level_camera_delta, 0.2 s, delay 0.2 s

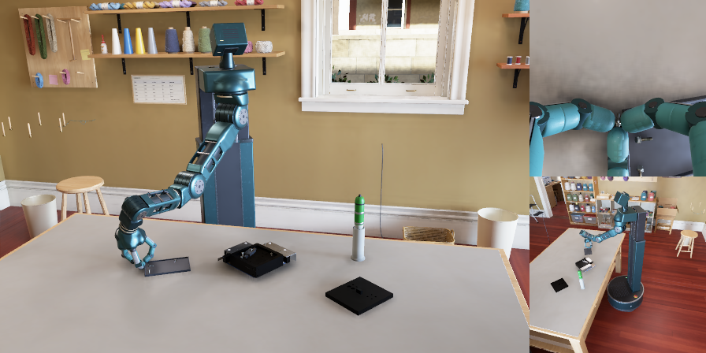R -431 787 1514, 23 96 19, 92 -15 -36, 8, tips 0 -12 135, 11 6 134, -10 6 135. Base. Camera 1548, -1 30 95, 100 3 0

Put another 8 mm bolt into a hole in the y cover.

R499501504496500506498t500501500i499499500m501499500 B500500500
